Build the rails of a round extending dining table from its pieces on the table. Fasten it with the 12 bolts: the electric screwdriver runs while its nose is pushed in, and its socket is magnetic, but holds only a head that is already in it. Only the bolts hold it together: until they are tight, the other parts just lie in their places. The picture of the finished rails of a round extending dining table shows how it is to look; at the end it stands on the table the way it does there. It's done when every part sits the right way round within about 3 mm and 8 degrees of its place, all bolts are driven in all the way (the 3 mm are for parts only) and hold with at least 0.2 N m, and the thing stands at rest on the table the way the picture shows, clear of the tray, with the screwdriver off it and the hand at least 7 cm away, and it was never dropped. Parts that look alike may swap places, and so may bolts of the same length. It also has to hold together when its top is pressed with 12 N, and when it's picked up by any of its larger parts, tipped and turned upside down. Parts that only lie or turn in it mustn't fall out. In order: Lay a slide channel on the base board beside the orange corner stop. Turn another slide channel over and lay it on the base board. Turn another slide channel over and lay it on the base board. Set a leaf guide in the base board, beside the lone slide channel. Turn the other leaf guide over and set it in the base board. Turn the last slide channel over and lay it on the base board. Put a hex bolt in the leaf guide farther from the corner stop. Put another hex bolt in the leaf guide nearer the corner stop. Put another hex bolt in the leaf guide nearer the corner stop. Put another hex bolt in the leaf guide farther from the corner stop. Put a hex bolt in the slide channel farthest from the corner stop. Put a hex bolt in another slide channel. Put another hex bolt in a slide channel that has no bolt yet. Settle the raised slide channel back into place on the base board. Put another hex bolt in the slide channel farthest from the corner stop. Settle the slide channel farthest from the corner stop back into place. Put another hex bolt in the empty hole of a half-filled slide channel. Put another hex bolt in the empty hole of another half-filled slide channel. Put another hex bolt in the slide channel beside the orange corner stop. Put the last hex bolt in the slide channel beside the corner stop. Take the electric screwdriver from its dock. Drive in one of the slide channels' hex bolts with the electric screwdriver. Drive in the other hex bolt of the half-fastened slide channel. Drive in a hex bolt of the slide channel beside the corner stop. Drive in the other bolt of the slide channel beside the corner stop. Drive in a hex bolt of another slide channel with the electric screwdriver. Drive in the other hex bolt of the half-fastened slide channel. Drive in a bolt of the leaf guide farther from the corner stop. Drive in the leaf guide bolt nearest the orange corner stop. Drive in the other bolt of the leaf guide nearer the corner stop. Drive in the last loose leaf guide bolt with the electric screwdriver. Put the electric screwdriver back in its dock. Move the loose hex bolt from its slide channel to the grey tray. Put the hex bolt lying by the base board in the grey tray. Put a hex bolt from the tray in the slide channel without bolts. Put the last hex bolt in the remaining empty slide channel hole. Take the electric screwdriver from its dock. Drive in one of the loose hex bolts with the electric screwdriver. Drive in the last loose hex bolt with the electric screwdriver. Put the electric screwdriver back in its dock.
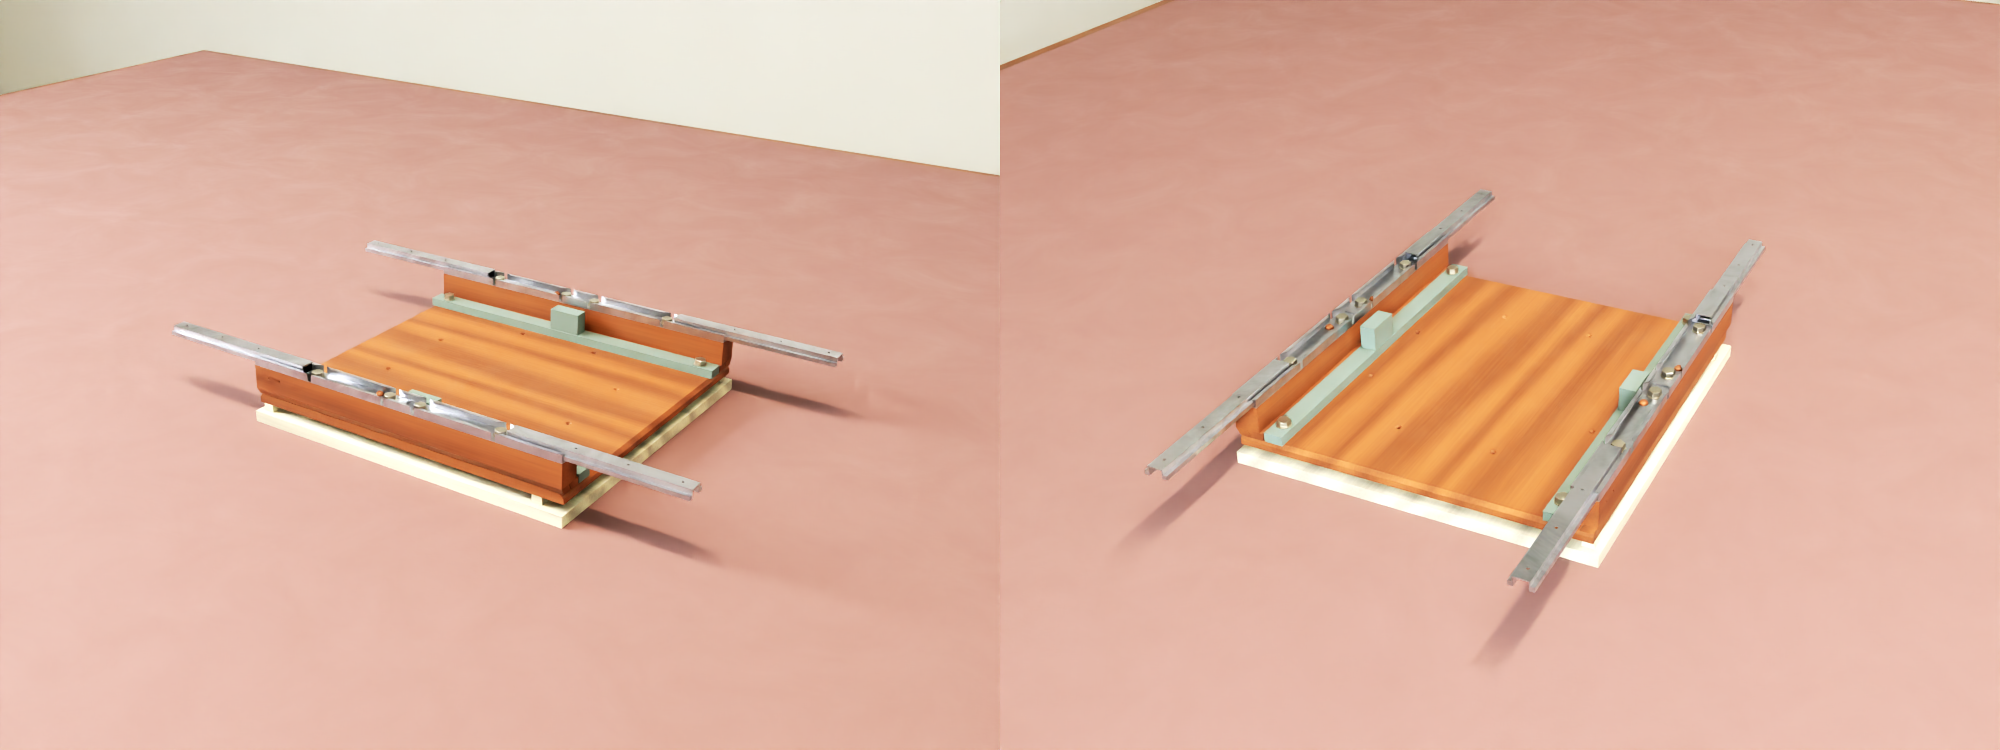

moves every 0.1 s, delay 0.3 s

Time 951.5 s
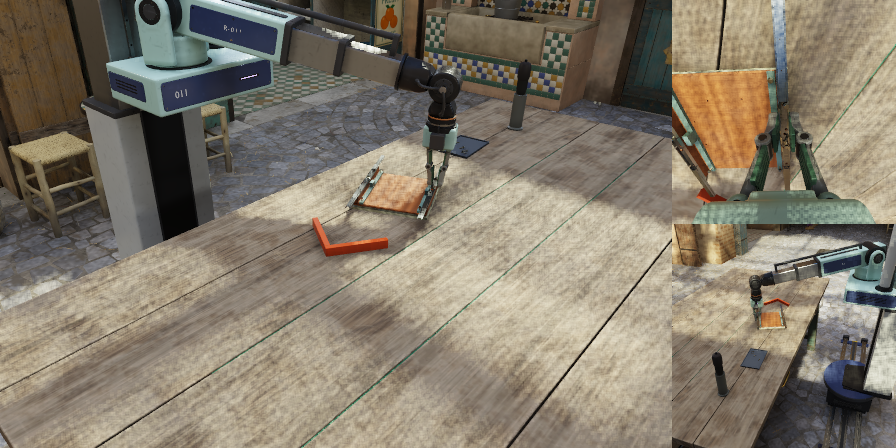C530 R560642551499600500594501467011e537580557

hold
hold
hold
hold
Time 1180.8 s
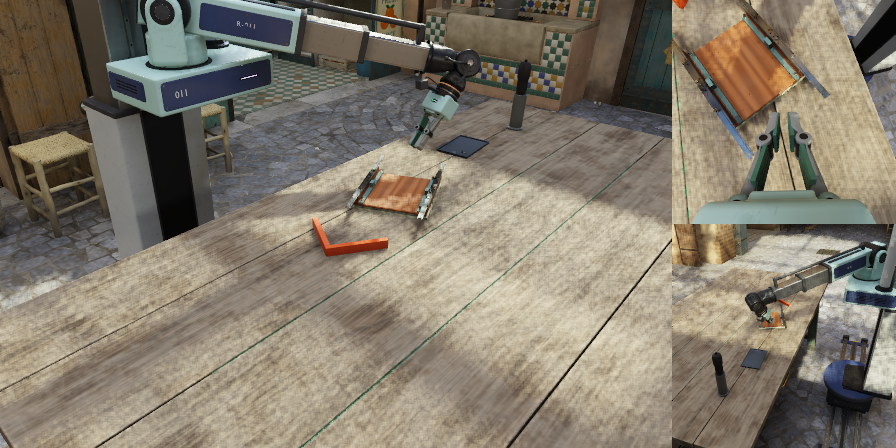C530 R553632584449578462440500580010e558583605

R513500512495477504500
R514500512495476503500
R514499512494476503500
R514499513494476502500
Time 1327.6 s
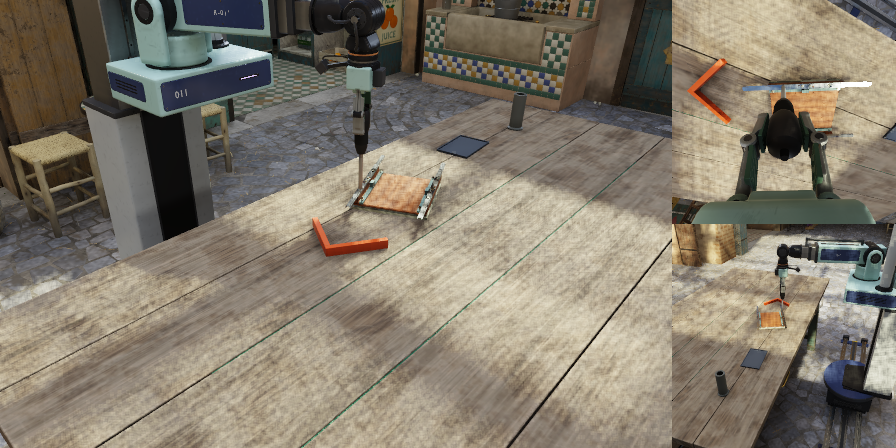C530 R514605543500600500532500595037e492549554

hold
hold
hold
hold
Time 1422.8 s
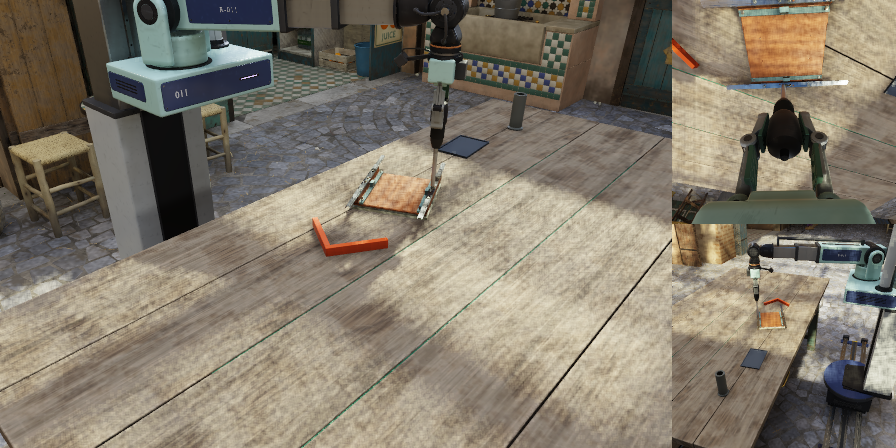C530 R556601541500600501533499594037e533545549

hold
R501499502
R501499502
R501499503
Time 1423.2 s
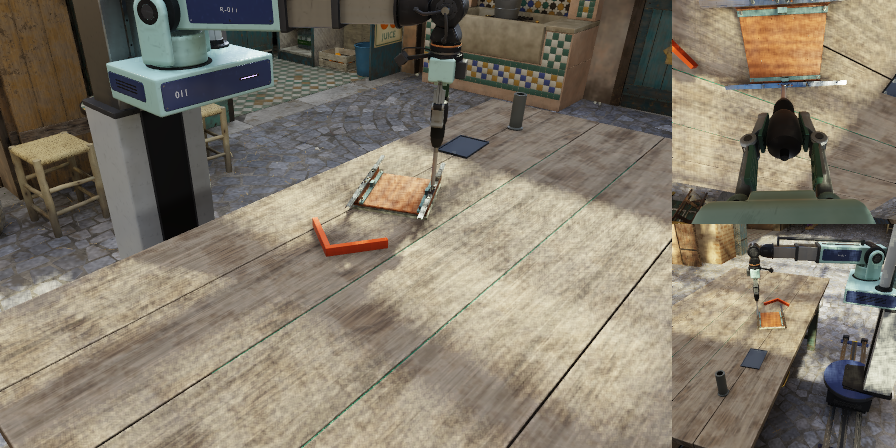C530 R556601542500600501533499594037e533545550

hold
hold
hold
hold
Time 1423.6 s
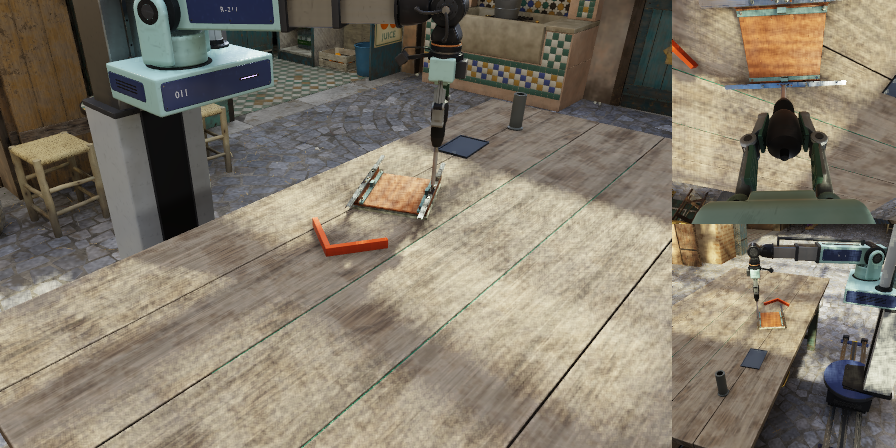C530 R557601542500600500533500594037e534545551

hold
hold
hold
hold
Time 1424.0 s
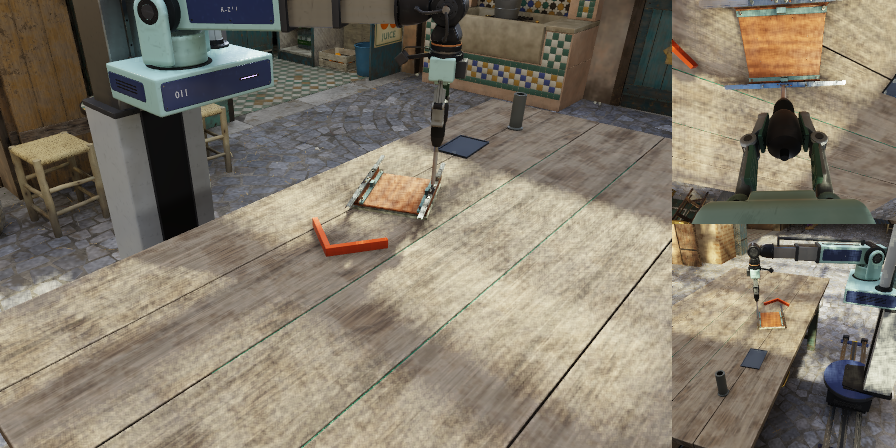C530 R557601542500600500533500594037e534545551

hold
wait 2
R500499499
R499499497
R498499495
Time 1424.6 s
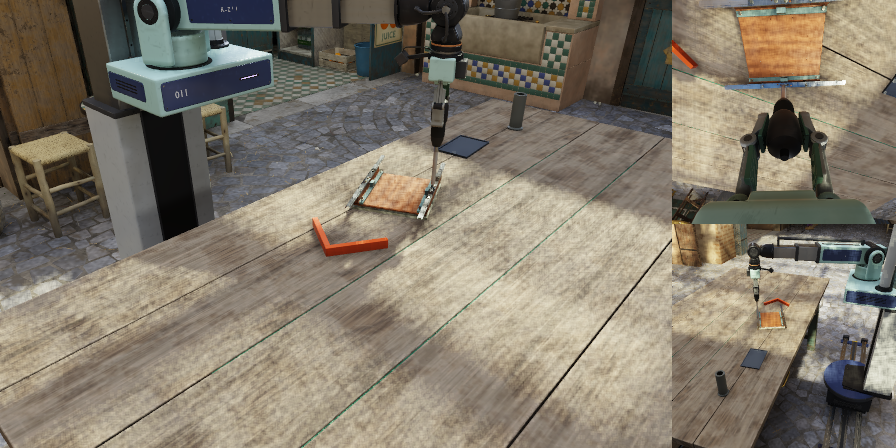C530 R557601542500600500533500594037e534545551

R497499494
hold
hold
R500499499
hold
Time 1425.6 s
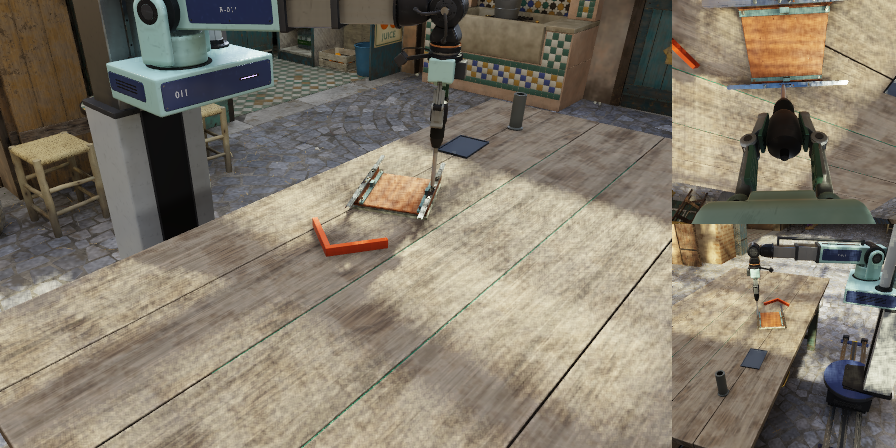C530 R556601541500600501533499594037e533545549

hold
hold
hold
hold
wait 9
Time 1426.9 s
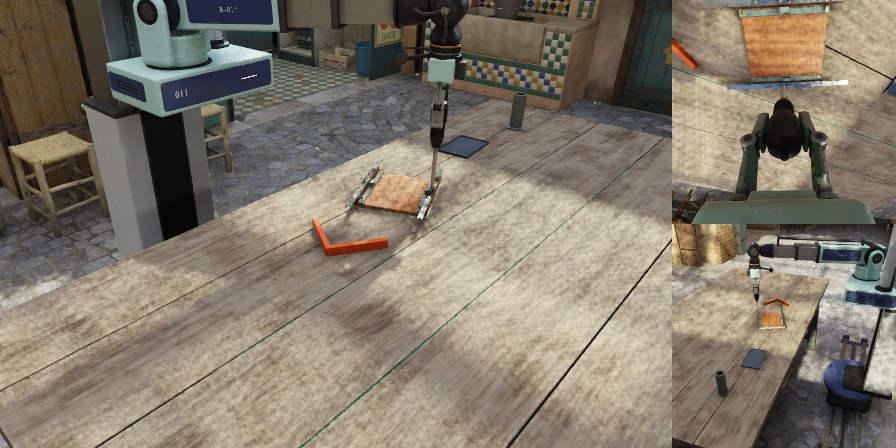C530 R556601541500600501533499594037e533545549

hold
hold
hold
hold
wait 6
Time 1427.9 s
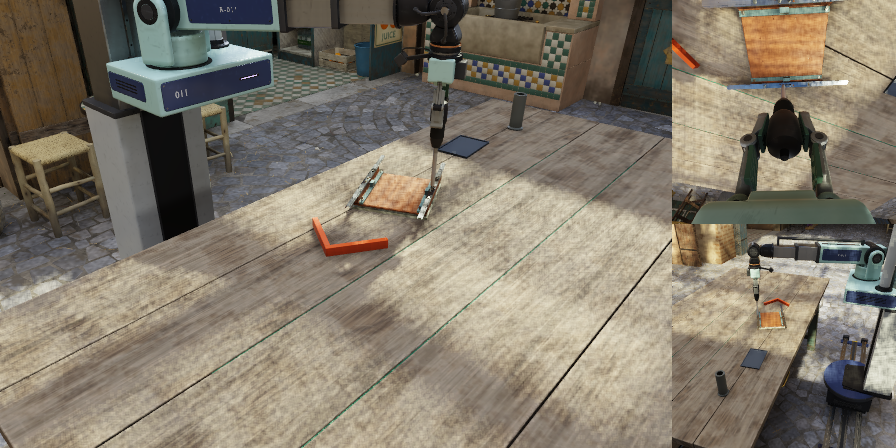C530 R556601541500600501533499594037e533545549

hold
hold
hold
hold
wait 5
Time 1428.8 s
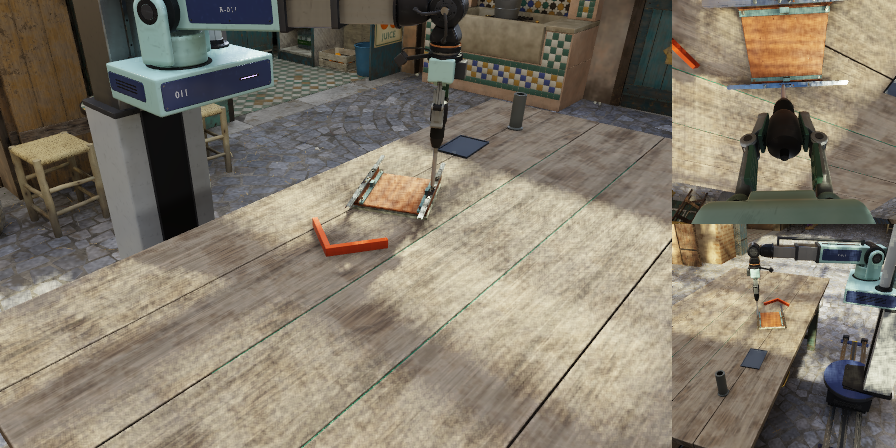C530 R556601541500600501533499594037e533545549

hold
hold
hold
hold
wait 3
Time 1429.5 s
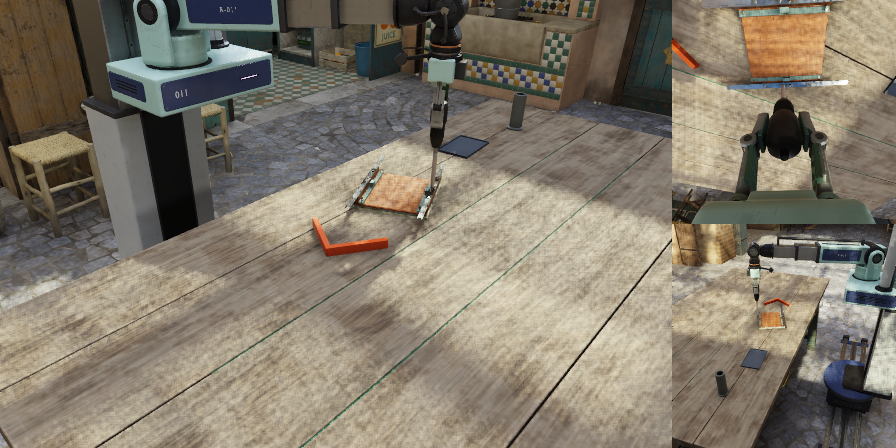C530 R556601541500600501533499594037e533545549

hold
hold
hold
hold
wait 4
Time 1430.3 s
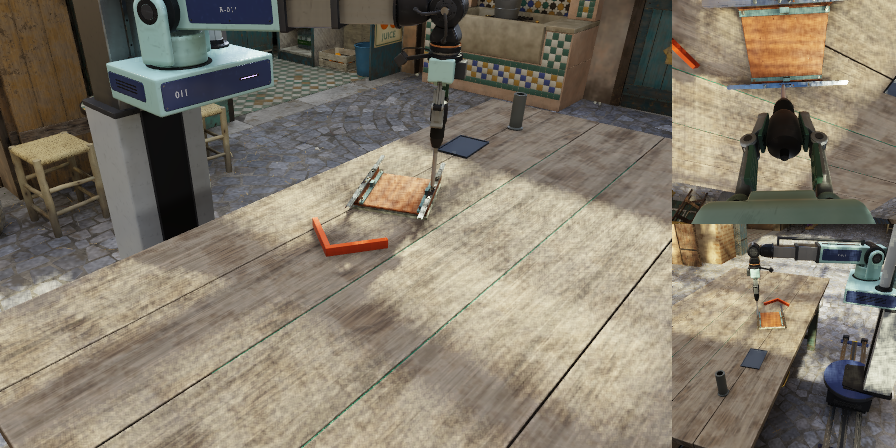C530 R556601541500600501533499594037e533545549

hold
hold
hold
hold
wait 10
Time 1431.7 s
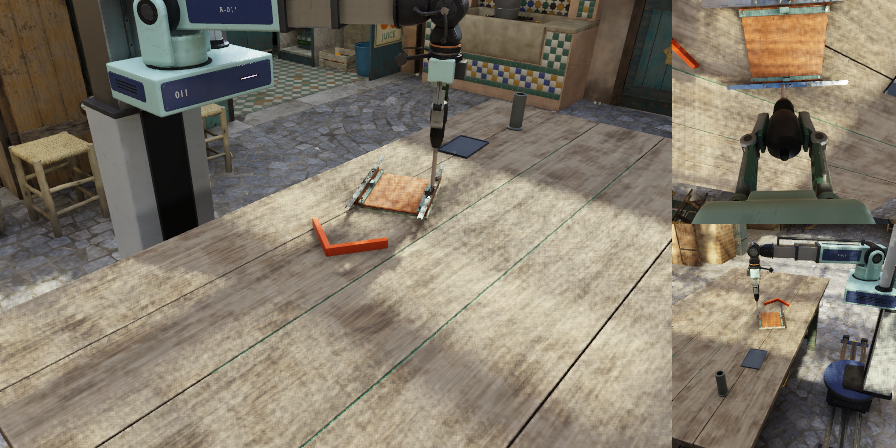C530 R556601541500600501533499594037e533545549

hold
hold
hold
hold
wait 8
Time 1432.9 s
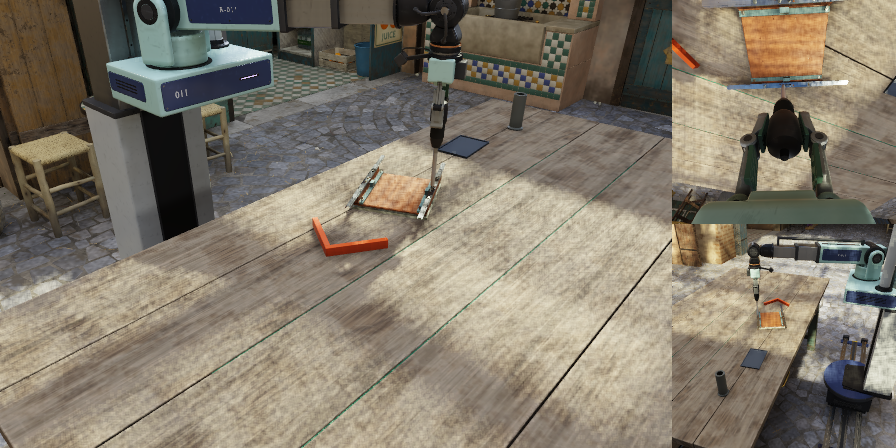C530 R556601541500600501533499594037e533545549

hold
hold
hold
hold
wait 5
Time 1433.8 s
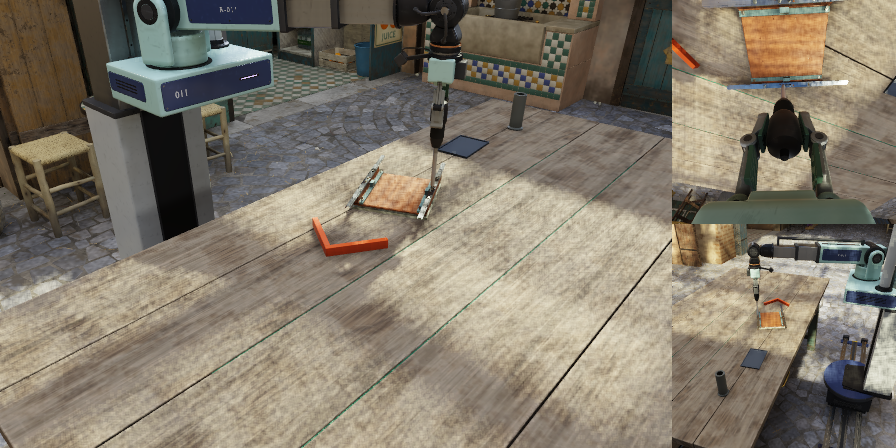C530 R556601541500600501533499594037e533545549

hold
hold
hold
hold
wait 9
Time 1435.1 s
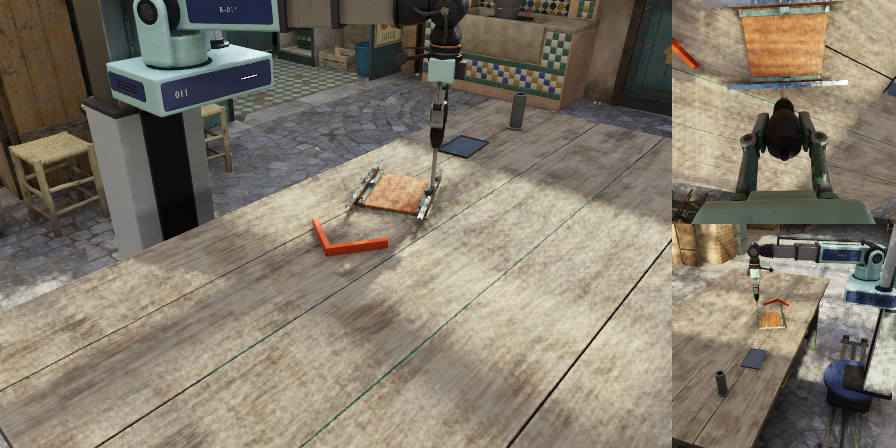C530 R556601541500600501533499594037e533545549

hold
hold
hold
hold
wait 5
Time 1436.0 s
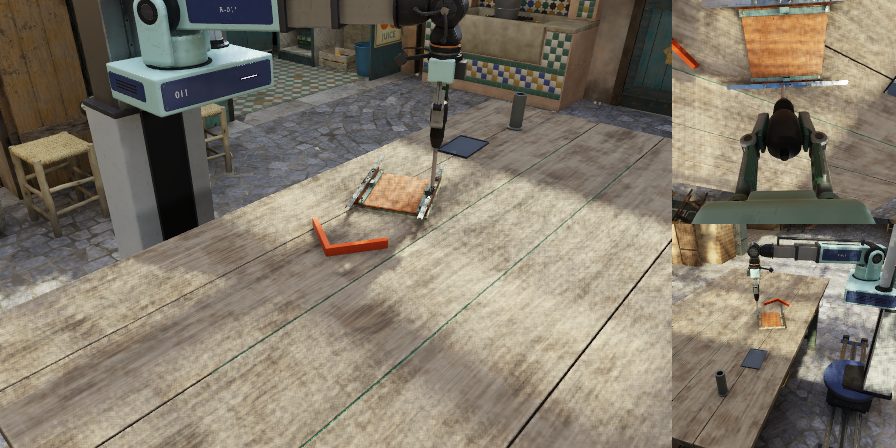C530 R556601541500600501533499594037e533545549

hold
R500500500
R500502500
R500503500
R500504500
R500504500
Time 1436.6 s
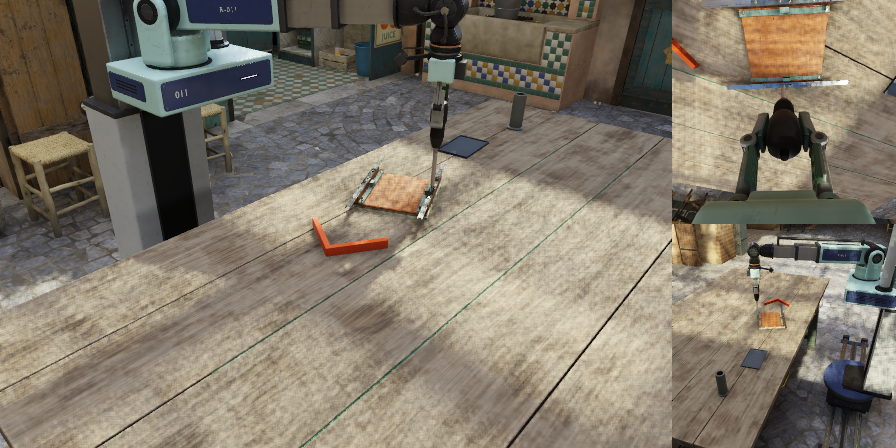C530 R556601541500600501533499594037e533545549

R500504500
R500504500
hold
hold
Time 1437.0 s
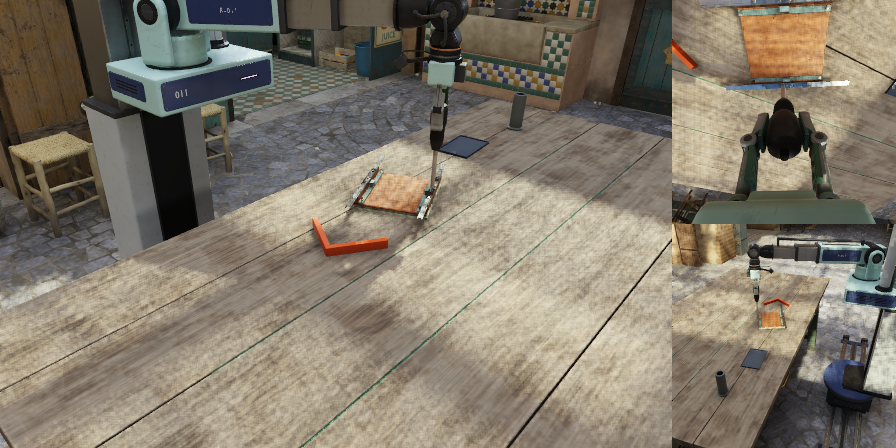C530 R556602541500600501533499594037e533546549

hold
hold
hold
hold
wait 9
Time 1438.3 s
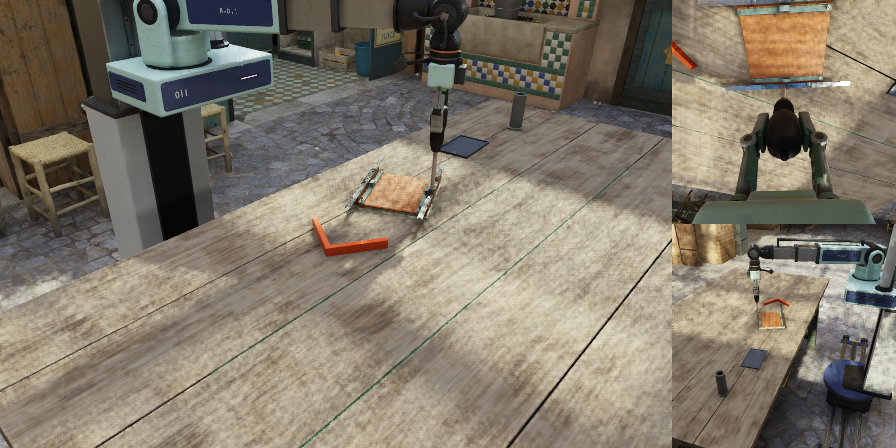C530 R556603541500600501533499594037e533547549

hold
hold
hold
hold
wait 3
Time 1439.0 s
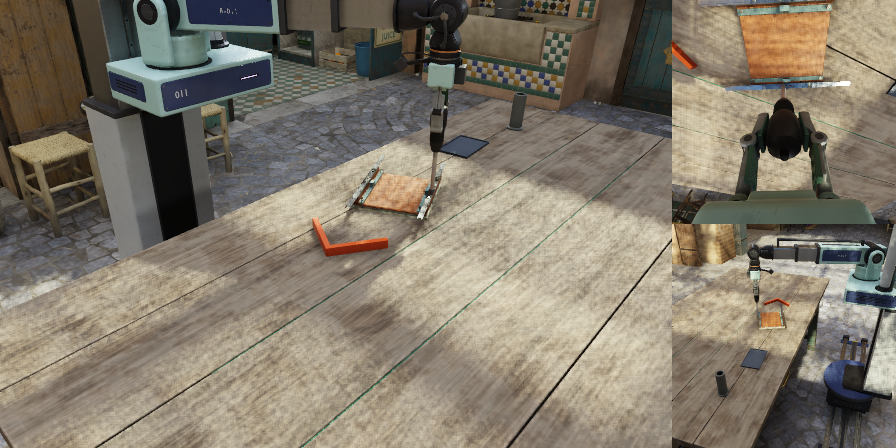C530 R556603541500600501533499594037e533547549

hold
hold
hold
hold
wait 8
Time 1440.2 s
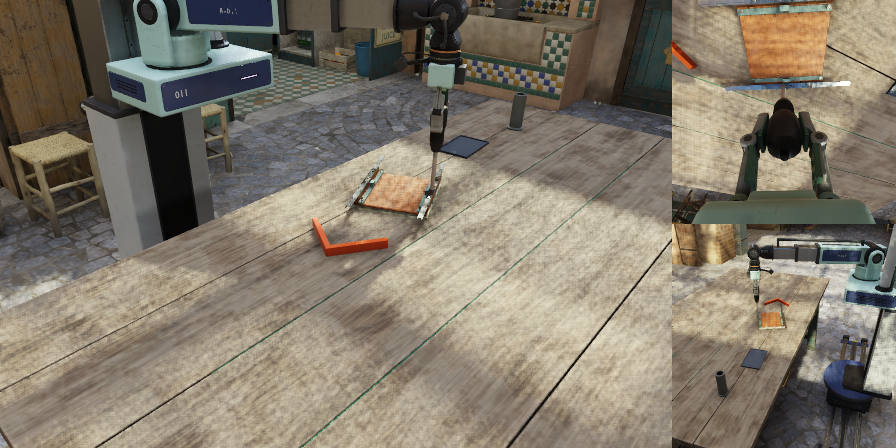C530 R556603541500600501533499594037e533547549

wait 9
R500502500
R500503500
R500504500
hold
hold
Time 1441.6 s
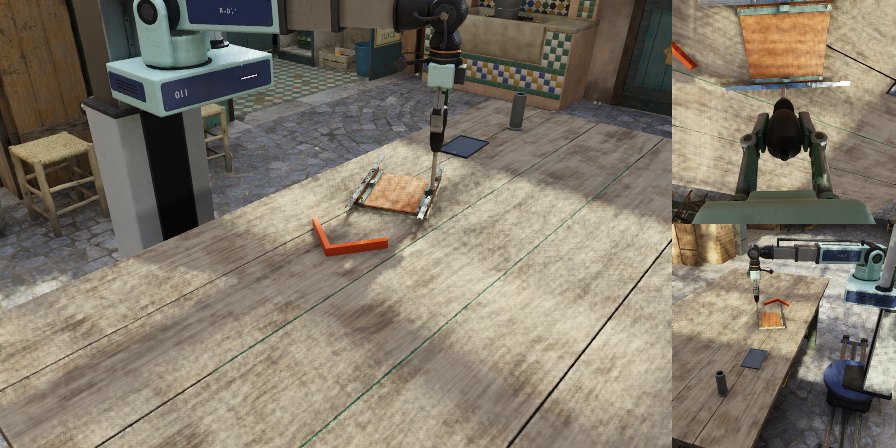C530 R556603541500600501533499594037e533547549

R500504499
hold
hold
R500503500
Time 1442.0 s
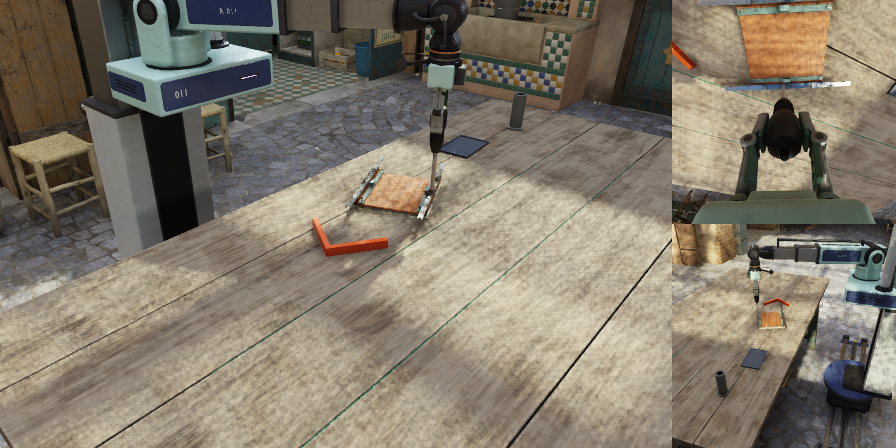C530 R556604541500600501533499594037e533547549

R500504500
hold
R500504500
R500504500
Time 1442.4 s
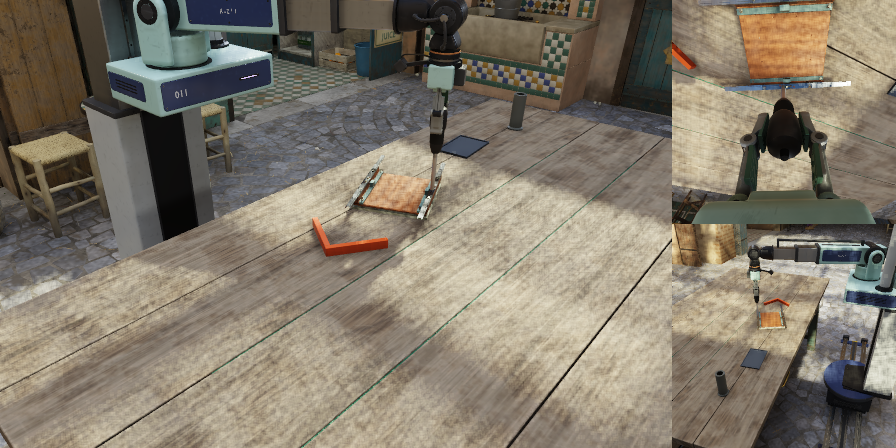C530 R556604540500600501533499594037e533548549

hold
R500504500
hold
R500504500
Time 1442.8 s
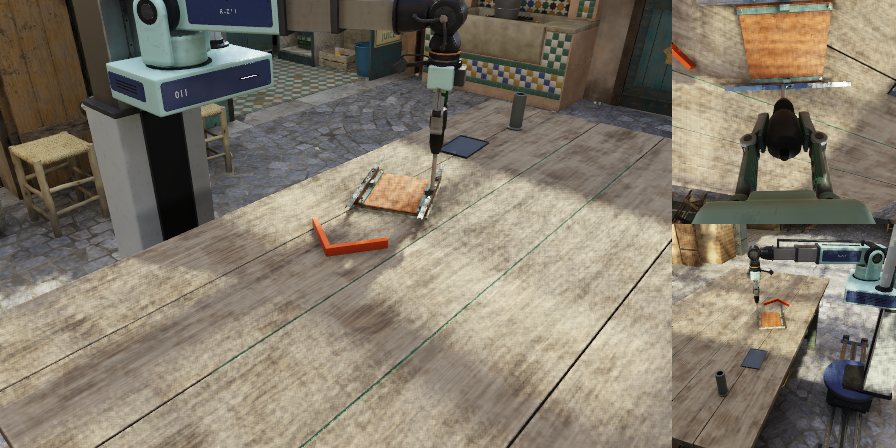C530 R556604541500600501533499594037e533548549

hold
R500504500
hold
R500505500
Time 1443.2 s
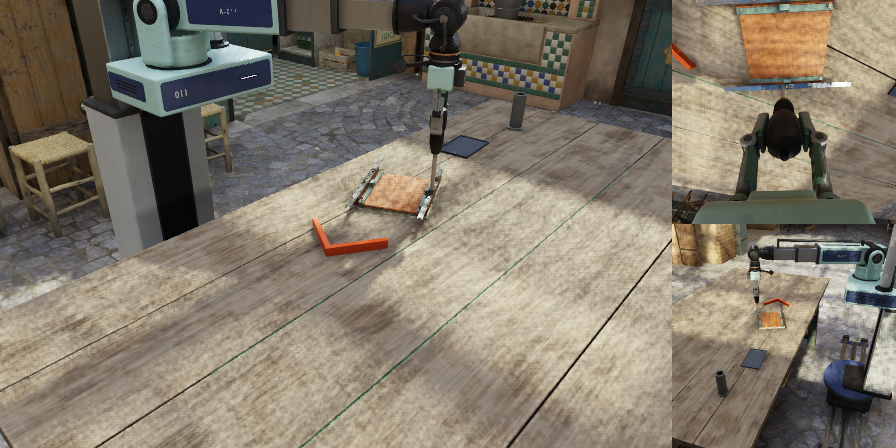C530 R556604541500600501533499594037e533548549

hold
hold
hold
hold
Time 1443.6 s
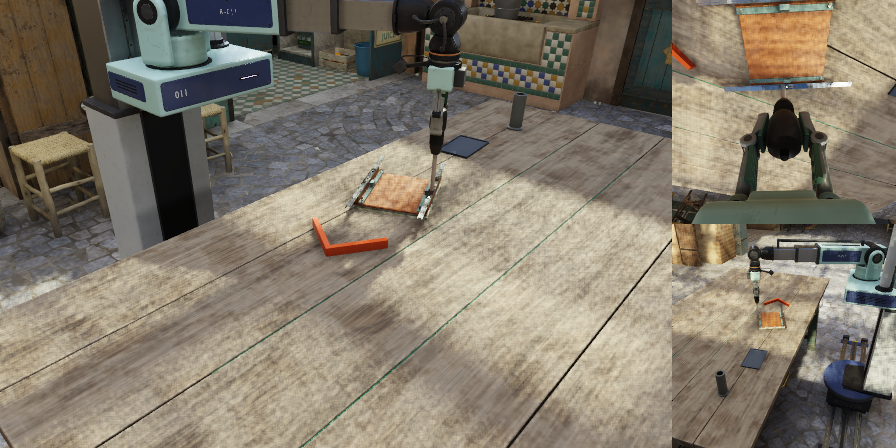C530 R556605541500600501533499594037e533548549

hold
hold
hold
hold
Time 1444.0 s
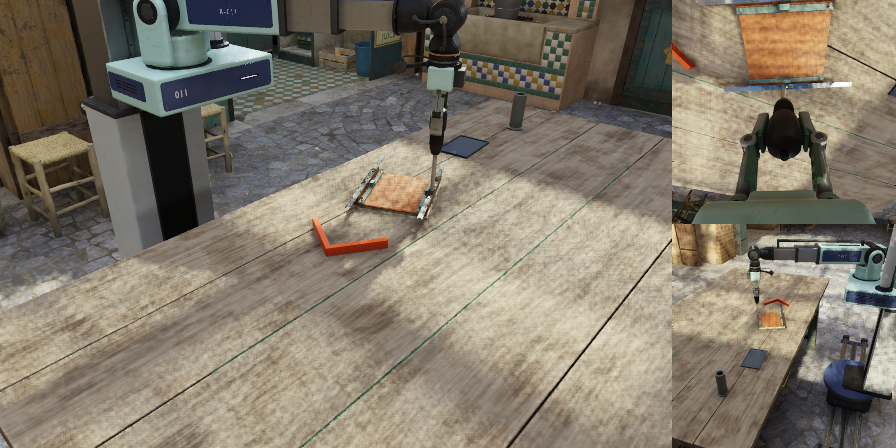C530 R556605541500600501533499594037e533548549

hold
hold
hold
hold
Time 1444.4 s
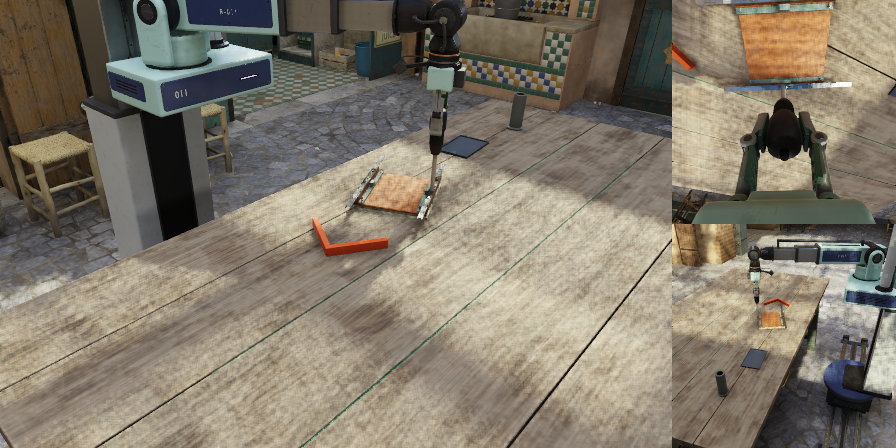C530 R556605541500600501533499594037e533548549

hold
hold
hold
hold
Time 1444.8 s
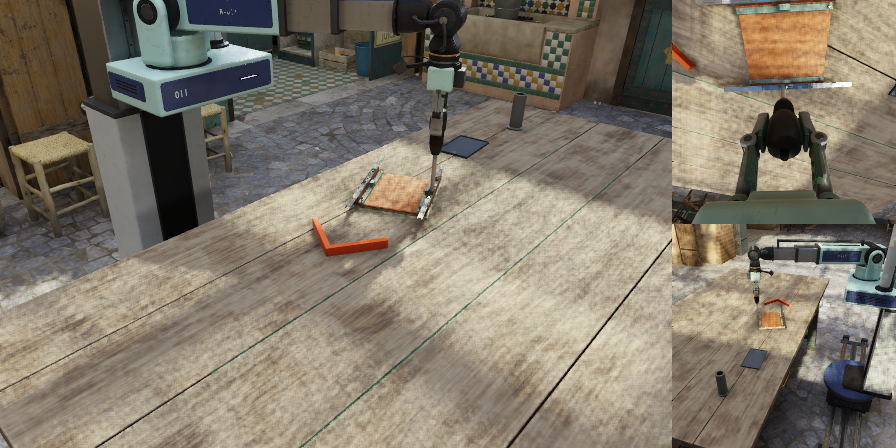C530 R556605541500600501533499594037e533548549

hold
hold
hold
hold
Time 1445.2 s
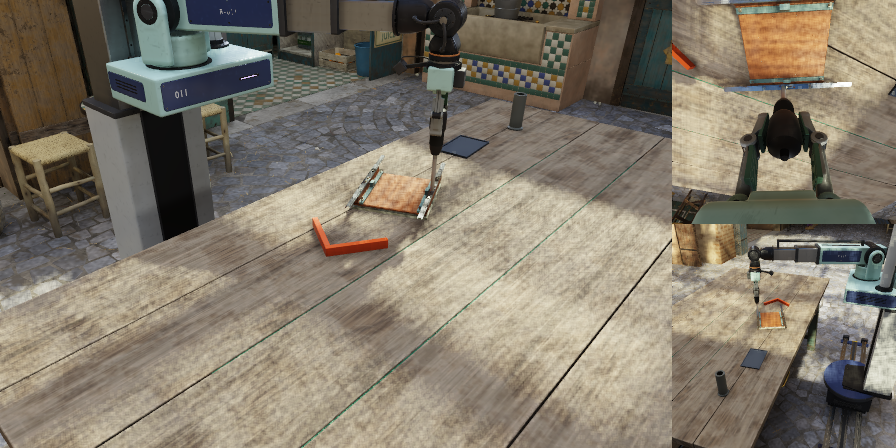C530 R556605541500600501533499594037e533549549

hold
hold
R500504499
hold
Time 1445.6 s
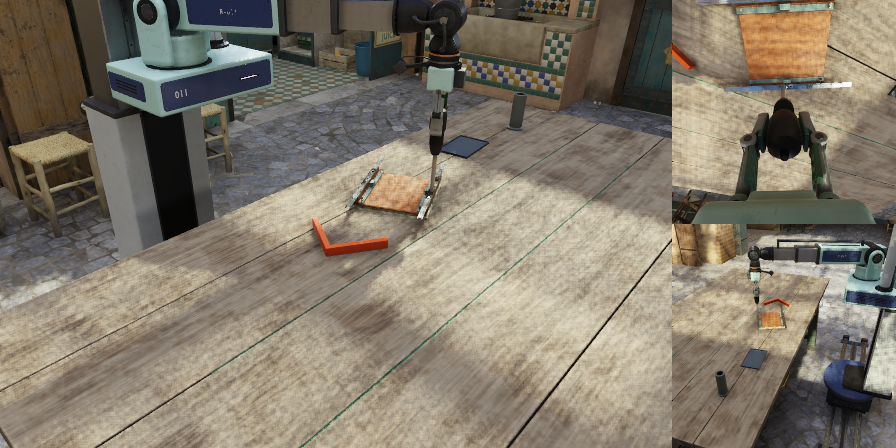C530 R556605541500600501532499595037e533549549

hold
R500504500
hold
hold
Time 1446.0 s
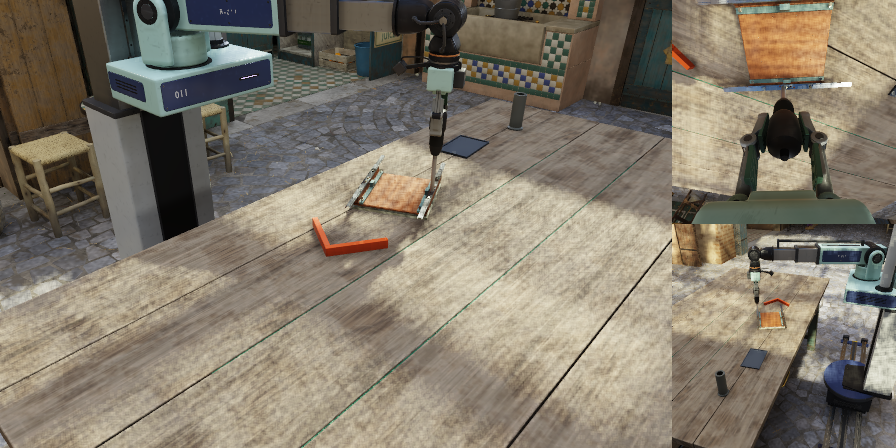C530 R556605541501600501533499595037e533549549

R500504500
hold
R500505499
hold
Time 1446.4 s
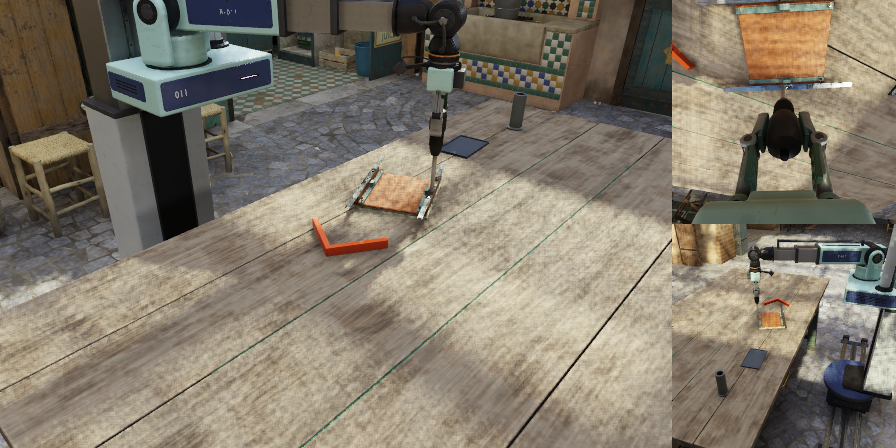C530 R556605541501600501533499594037e533549549

hold
R501504500
hold
hold
R500505500
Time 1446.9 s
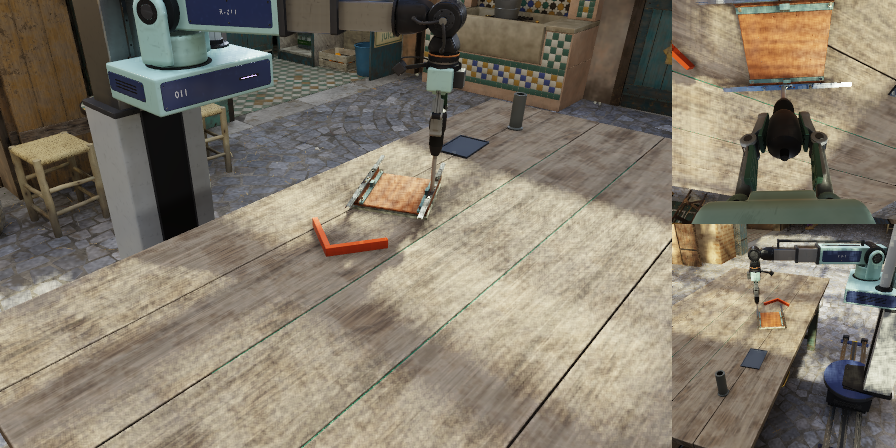C530 R556605541501600501533499594037e533549549

hold
hold
hold
R500504499
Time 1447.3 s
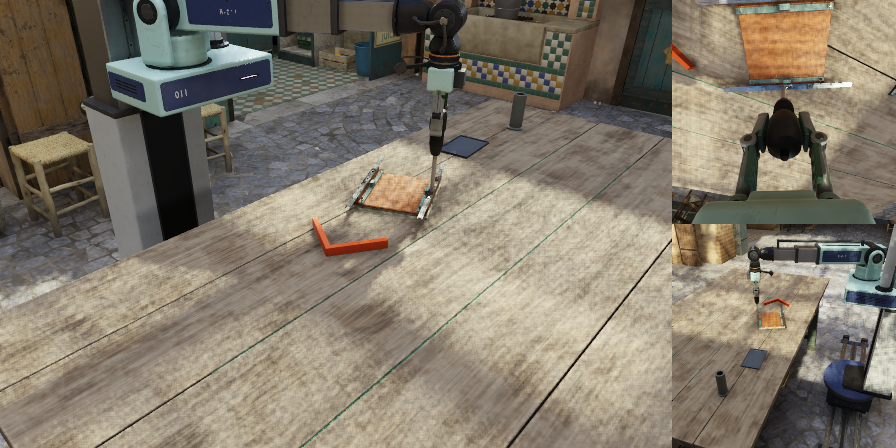C530 R556605541500600501533499594037e533549549

hold
hold
R500505500
hold
hold
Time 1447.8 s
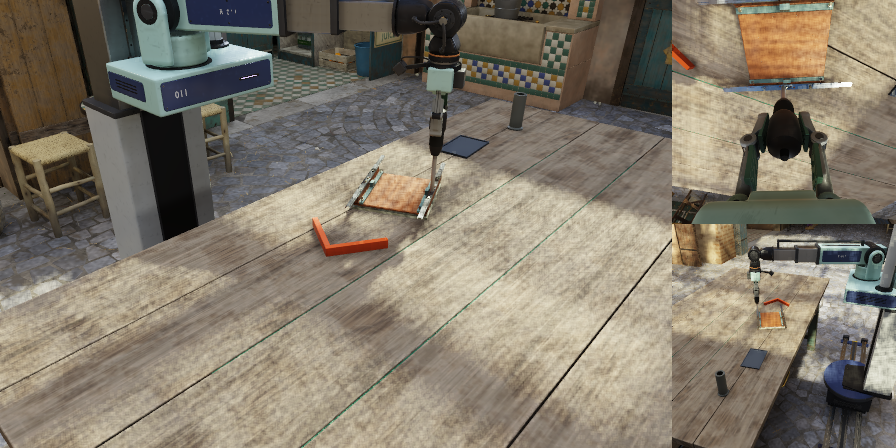C530 R556605541501600501533499594037e533549549

hold
hold
R501504499
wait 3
R500504500
hold
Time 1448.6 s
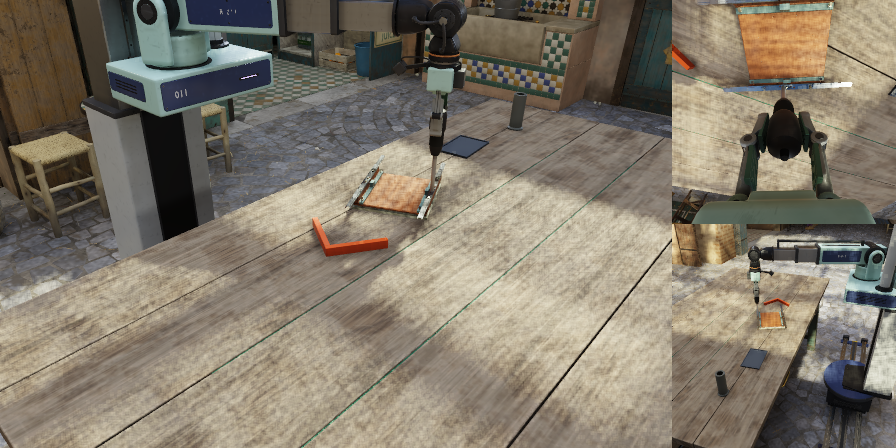C530 R556605541500600501533499594037e533549549

hold
hold
hold
hold
hold
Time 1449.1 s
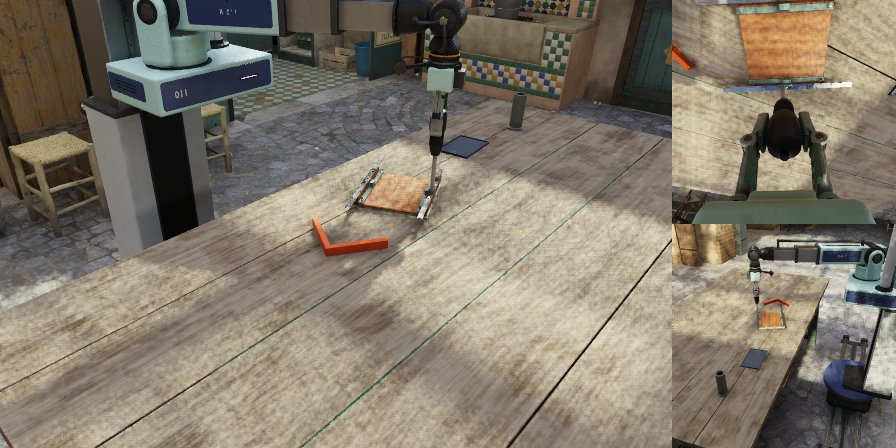C530 R556605541500600501533499594037e533549549

hold
hold
hold
hold
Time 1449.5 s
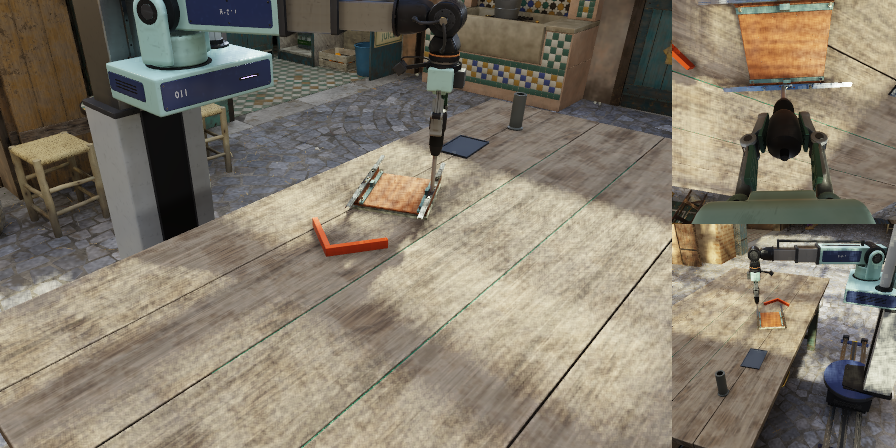C530 R556605541500600501533499594037e533549549

hold
hold
hold
hold
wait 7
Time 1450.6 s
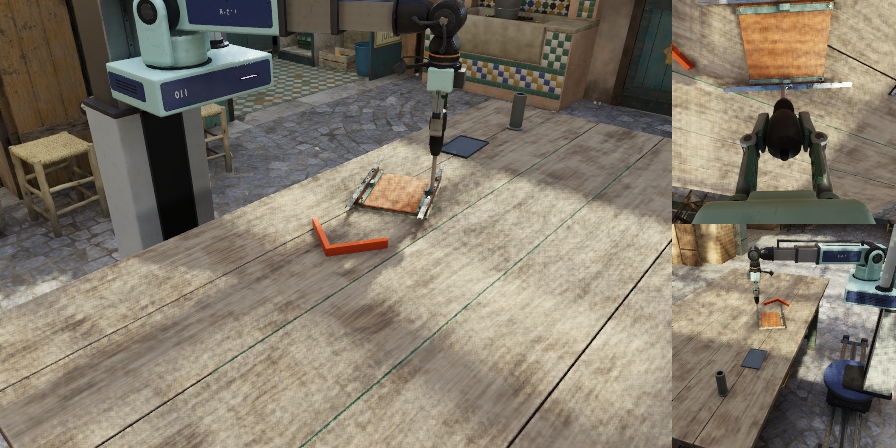C530 R556605541500600501533499594037e533549549

hold
hold
hold
hold
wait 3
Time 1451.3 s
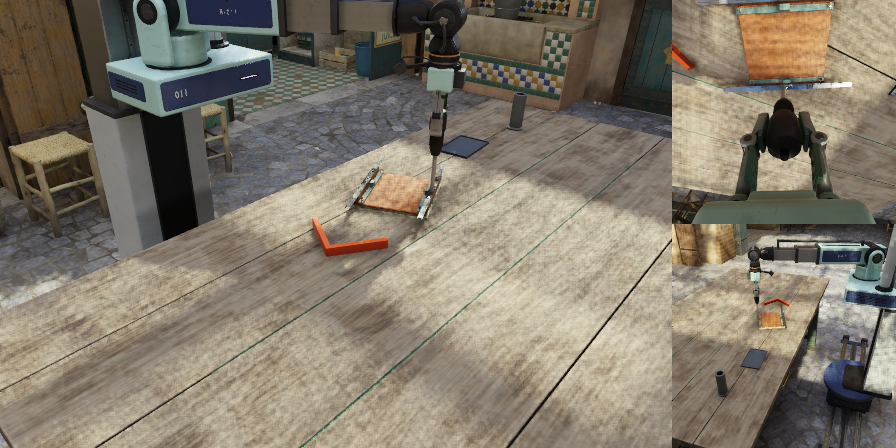C530 R556605541500600501533499594037e533549549

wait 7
R500503498501500500500
R499501495503500499500
R497500490507499498500
R495501484511499496500
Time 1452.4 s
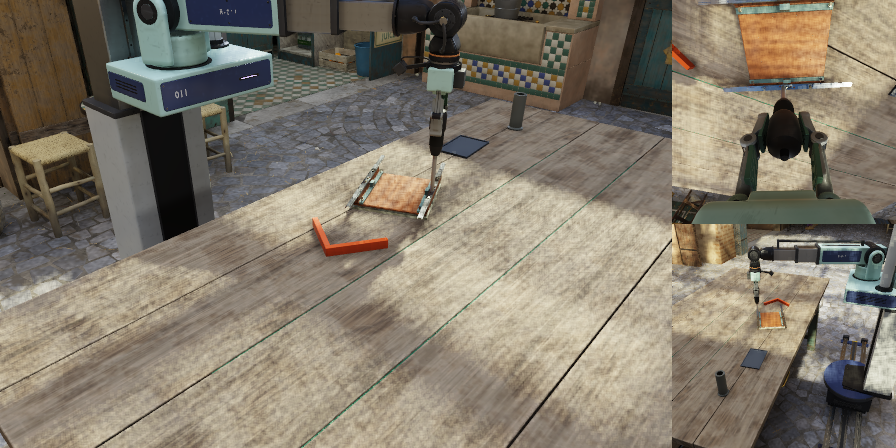C530 R556605541500600501533499594037e533549549

R493502478515500495500
R492504475518500494500
R491506473519500494500
R491508473519500494500
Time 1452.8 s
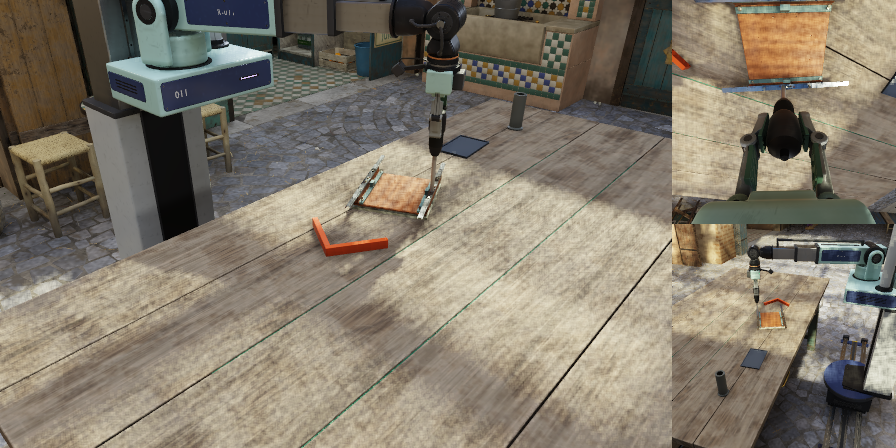C530 R554605536504599512532488594037e530549540

R492509475518500494500
R492509478516500495500
R494507483513500496500
R496505489508500497500
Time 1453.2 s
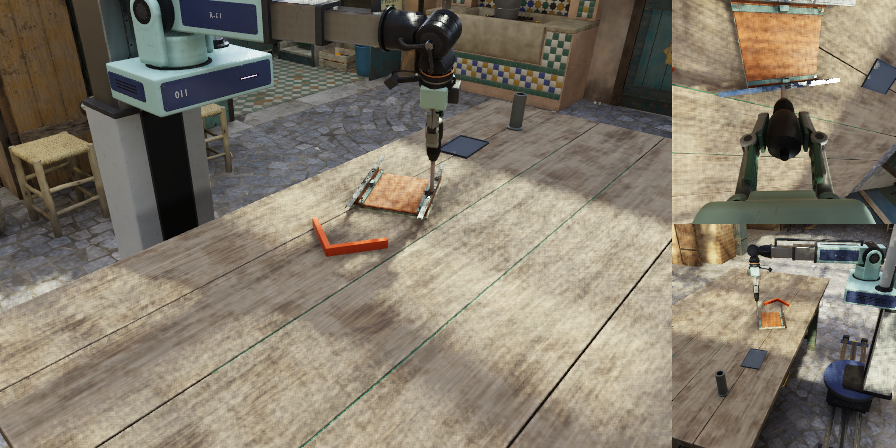C530 R552606528510595531530468590037e526551526

R498502494
R499498497502500499500
R500493500499500500500
R501488504496500501500
